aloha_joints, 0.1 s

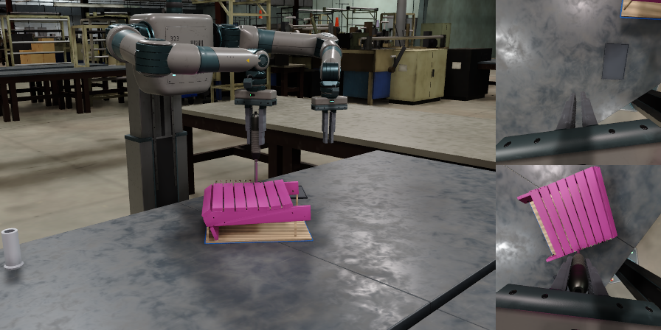R joints 85 22 -92 107 84 -87 -27, 540 -34 242, 0 0 -100, -92 -38 0, 30. L joints 82 65 -100 116 79 -76 24, 505 379 181, 0 0 -100, -48 -88 0, 12. Torso joints 806. Base. Camera 1766 -1172 582, -72 65 -24, 67 74 -1
[1.434, 1.141, -1.743, 2.023, 1.387, -1.327, 0.410, 0.09, 1.477, 0.379, -1.612, 1.872, 1.460, -1.524, -0.465, 0.23, 0.806, 0.000, 0.000, 0.000]

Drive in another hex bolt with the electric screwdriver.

[1.435, 1.140, -1.743, 2.022, 1.387, -1.327, 0.410, 0.09, 1.473, 0.382, -1.615, 1.876, 1.451, -1.517, -0.462, 0.00, 0.806, 0.000, 0.000, 0.000]
